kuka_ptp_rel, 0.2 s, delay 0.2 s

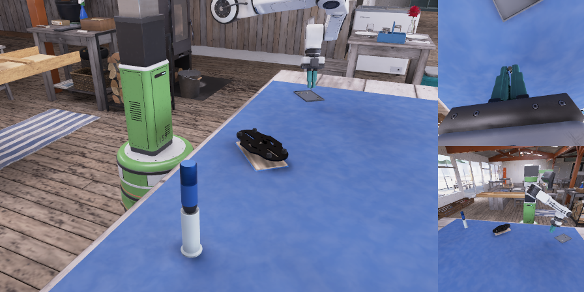R joints -1 103 -121 106 -89 74 -9, 637 240 100, 13 -28 -95, 92 40 1, 8. Torso joints 391. Base. Camera 891 -1287 557, -37 81 -46, 91 42 0

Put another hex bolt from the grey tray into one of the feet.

PTP_REL {A1 9.63, A2 1.68, A3 0.22, A4 5.65, A5 -1.28, A6 -3.93, A7 -1.54}
GRIP(0.1)
